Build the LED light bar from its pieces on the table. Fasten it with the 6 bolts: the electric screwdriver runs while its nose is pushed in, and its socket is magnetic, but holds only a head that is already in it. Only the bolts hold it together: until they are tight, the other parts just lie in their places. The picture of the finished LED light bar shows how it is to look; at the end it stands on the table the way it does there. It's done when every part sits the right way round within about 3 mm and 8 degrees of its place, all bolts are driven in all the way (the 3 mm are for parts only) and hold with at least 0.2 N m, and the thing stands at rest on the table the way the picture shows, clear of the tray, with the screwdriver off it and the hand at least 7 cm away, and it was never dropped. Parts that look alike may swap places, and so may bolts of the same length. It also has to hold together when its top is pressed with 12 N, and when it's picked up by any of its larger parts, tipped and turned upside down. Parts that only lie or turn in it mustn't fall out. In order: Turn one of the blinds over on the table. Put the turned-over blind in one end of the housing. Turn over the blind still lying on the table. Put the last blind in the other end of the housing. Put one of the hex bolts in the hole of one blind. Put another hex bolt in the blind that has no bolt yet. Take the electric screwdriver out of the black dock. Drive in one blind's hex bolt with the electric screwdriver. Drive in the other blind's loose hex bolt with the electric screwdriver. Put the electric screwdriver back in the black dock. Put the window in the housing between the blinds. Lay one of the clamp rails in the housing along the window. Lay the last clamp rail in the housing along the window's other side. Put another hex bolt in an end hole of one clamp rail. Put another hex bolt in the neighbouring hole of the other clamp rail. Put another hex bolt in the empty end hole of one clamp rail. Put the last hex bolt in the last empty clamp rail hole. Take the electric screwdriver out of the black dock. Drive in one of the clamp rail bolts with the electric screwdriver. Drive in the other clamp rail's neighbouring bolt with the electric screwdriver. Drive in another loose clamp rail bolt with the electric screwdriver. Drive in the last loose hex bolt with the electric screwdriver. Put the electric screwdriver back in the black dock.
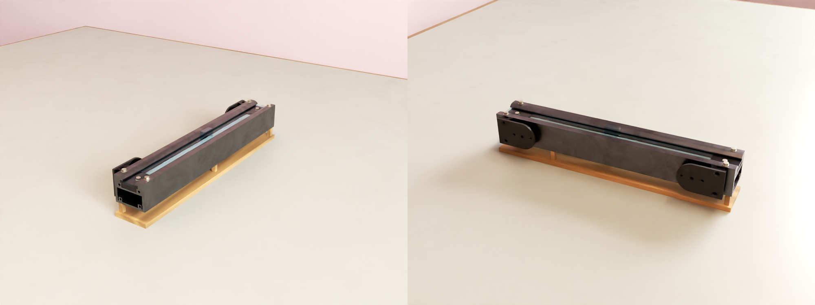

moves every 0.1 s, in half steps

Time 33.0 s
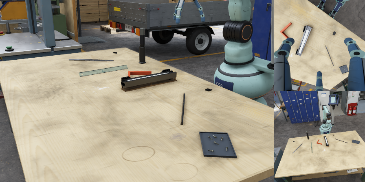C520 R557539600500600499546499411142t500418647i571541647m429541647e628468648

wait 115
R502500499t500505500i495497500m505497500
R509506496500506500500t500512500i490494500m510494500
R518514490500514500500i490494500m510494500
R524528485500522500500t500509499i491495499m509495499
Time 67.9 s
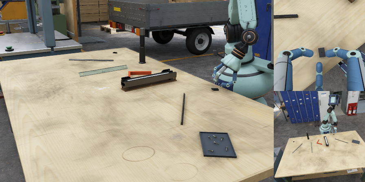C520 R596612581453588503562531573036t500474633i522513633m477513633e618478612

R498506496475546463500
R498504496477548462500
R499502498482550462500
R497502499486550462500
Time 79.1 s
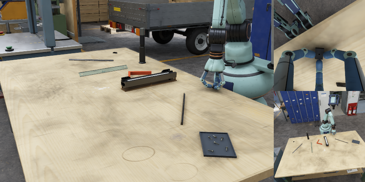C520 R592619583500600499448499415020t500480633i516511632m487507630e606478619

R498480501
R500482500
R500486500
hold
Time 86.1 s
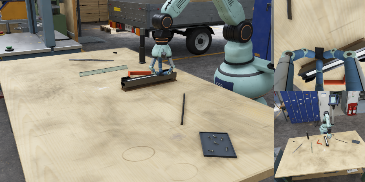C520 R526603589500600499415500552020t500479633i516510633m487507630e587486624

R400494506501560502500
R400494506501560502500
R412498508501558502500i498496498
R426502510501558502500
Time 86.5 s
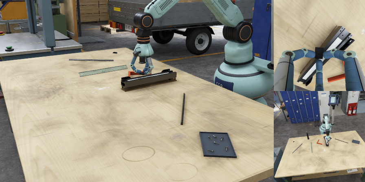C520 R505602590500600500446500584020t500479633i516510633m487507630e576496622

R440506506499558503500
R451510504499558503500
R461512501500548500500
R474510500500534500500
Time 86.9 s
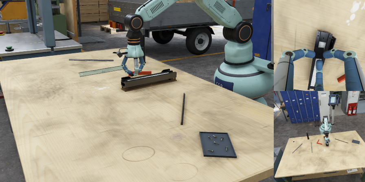C520 R496603591500600500479500598020t500479633i516510633m487507630e569504622

R486506502501520502500
hold
hold
hold
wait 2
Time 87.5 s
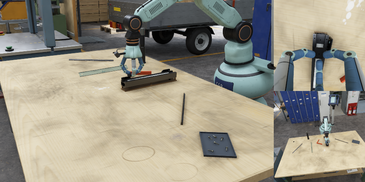C520 R494604591499600500488500599020t500479633i516510633m487507630e568506621

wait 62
R497502499
R493502494503502503500
R485504491509504507500
R479508487516506511500
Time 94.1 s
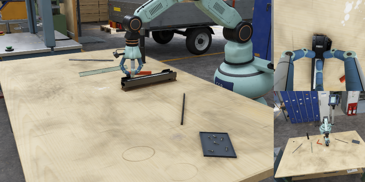C520 R493604591498600502489498599020t500479633i516510633m487507630e567507620

R477510486516506511500
R479512487515504509500
R485510491509502507500
R492506497
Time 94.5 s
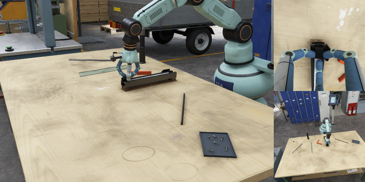C520 R488607588491599513493486599020t500479633i516510633m487507630e565512616

R497502499501500502500
R500500500
hold
hold
R500502500
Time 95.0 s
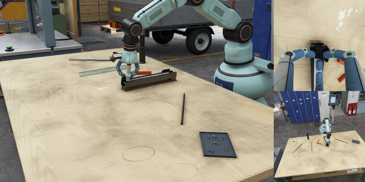C520 R488607588490599514493486599020t500479633i516510633m487507630e565512615

R500508500
R500508500
R501506497
R502504499
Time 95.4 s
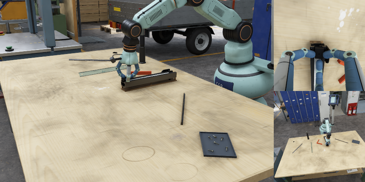C520 R488608588490599514493486599020t500479633i516510633m487507630e565513615

R502504499
R500504500t500504498
R500506500
R500500500
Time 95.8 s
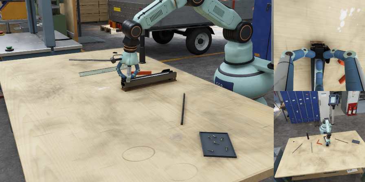C520 R488609588490599514493486599020t500480633i516510632m487507630e565513615

Ri499496499
hold
Ri498496499
hold
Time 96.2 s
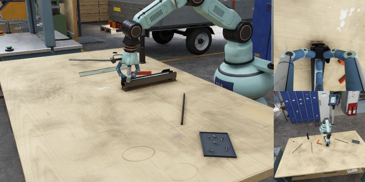C520 R488609588490599514493486599020t500480633i517510633m487507630e565513615

hold
hold
R500502500
R502502499
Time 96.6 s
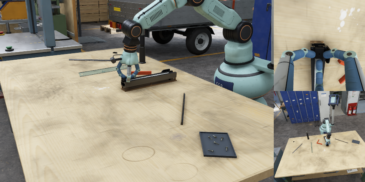C520 R488609588490599514494486599020t500480633i517510633m487507630e565513615

Rt500503498
R501502497
R501502497
R501502497
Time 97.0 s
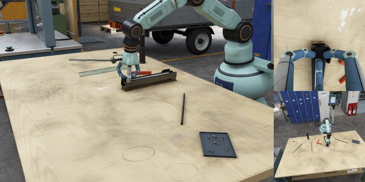C520 R488609587490599514494486599020t500480633i517511633m487507630e565513615

hold
hold
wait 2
Ri498495497
hold
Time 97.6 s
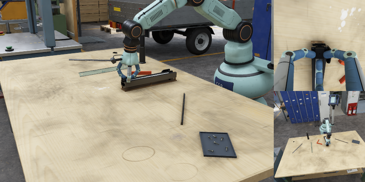C520 R488609587490599514494486599020t500480632i517511633m487507630e565513615

hold
Rt500502499i498497499
Rt500501500i499499500
Rt500498500i501501500m498501500
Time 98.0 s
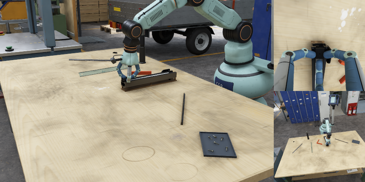C520 R488609587490599514494486599020t500481632i517511633m487507630e565513615

Rt500497500i502501500
hold
Rt500499500
Rt500498500i503501500m498501500
hold
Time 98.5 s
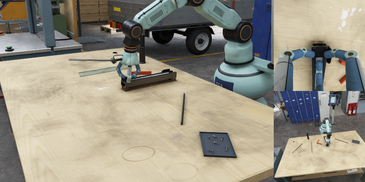C520 R488609587490599514493486599026t500477632i519512633m485509631e565513615

Ri503502500
Ri503502501
Rt500499500i504503501m499501500
R499498503
R499496503
R498492501i503502501
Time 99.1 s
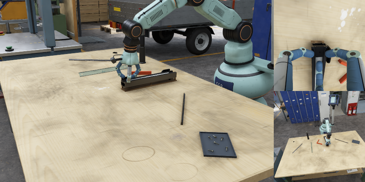C520 R488608588490599514493486599031t500476632i522514633m483510631e566513615

R500488500499500498500i501501501
R500482500491500493500i499499500m498501501
R498480501483500490500i498498499m497502501
R496482502480500489500i498498499
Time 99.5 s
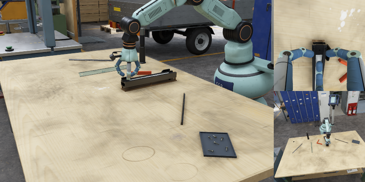C520 R488605587494600507493492599032t500476632i522514633m482511631e565512617

R498488501483500490500m498501501
R500494500491500493500i499499500
R500498500497500497500
hold
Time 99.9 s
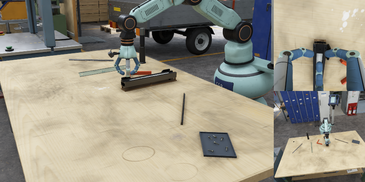C520 R488603587499600499493501600032t500476632i521512633m480511632e564512619

hold
hold
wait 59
R500496500
R503488501
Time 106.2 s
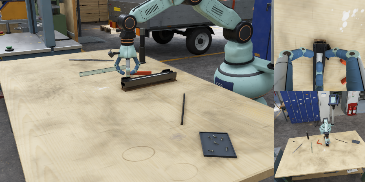C520 R488603587499600499493501600032t500476632i521512633m480511632e564512619

R503480501
R501476502
R499480503
R498488501
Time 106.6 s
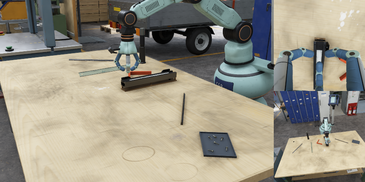C520 R488598588499600499493501600032t500476632i521512633m480511632e565510620

R500496500
hold
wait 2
B500497500
B501493500
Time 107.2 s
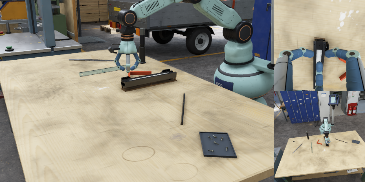C520 R488598588499600499493501600032t500476632i521512633m480511632e565510620

B501488500
B501483500
B502478500
B502475500
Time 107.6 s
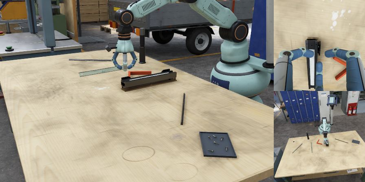C520 R484598595499600499493501600032t500476632i521512633m480511632e561510626

B503472500
B503468500
B503466500
B503464500
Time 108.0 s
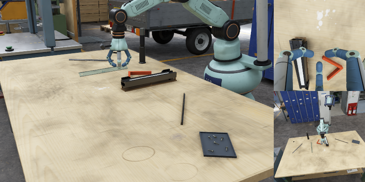C520 R476598607499600499493501600032t500476632i521512633m480511632e554510638

B503464500
B503464500
B503464500
B503465500
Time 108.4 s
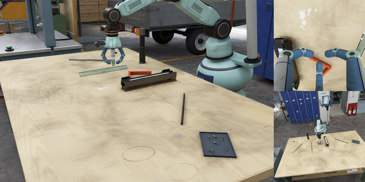C520 R468598621499600499493501600032t500476632i521512633m480511632e545510651

B503467499
B503469499
B502472500
B502476500
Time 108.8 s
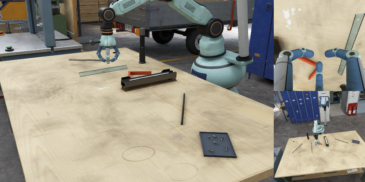C520 R460598632499600499493501600032t500476632i521512633m480511632e538510663

B502480500
B501485500
B501490500
B500495500
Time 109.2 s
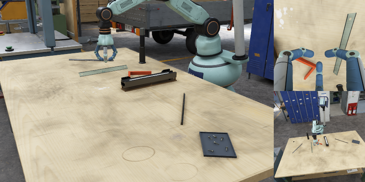C520 R457598637499600499493501600032t500476632i521512633m480511632e534510669

hold
hold
hold
hold
hold
